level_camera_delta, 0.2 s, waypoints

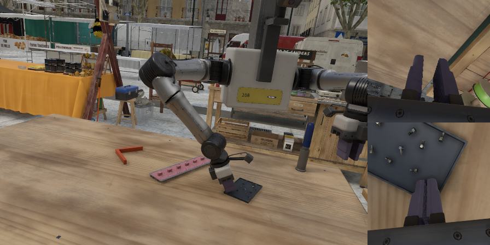R 209 476 839, 44 90 0, 0 0 -100, 2. L 475 245 661, 0 100 0, 100 0 3, 18. Base. Camera 501, 2 28 96, 100 -9 0

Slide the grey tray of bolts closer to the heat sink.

R472502489500500502505 L498500499500500500500 B500500500
